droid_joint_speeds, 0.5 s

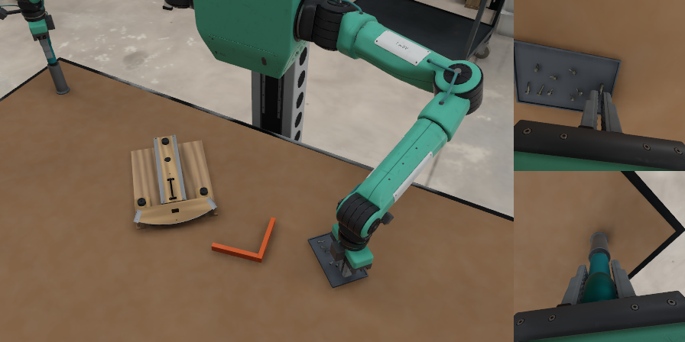R joints 103 107 -96 114 -91 97 -133, 345 -612 160, 0 0 -100, -64 -77 0, 34. L joints 103 67 -124 88 -84 68 157, 578 521 31, 0 0 -100, 67 75 0, 6. Torso joints 547. Base. Camera 1224 630 1034, -60 -33 -73, -47 88 0

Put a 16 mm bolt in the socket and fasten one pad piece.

[0.00, 0.00, 0.00, 0.00, 0.00, 0.00, 0.00, 0.99, -0.04, -0.01, 0.00, -0.01, -0.01, -0.04, 0.00, 0.93, 0.000, 0.000, 0.000, 0.000]
